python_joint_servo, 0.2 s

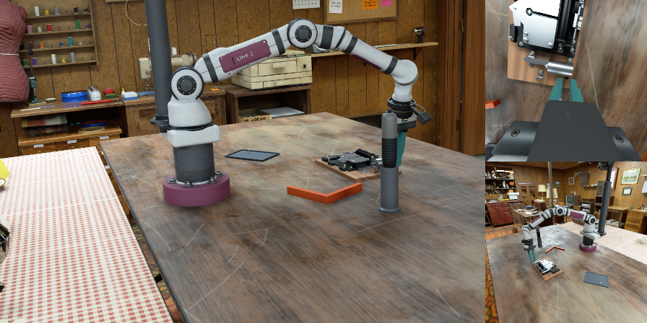R joints 15 65 55 -8 75 -138, 522 -88 34, -1 20 -98, 99 11 2, 14. Camera -315 -1402 450, 29 92 -25, 95 -32 -7
arm.servo_j([0.256, 1.137, 0.967, -0.148, 1.305, -2.407])
arm.gripper.move(0.014)

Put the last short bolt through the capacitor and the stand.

arm.servo_j([0.256, 1.091, 1.000, -0.153, 1.319, -2.400])
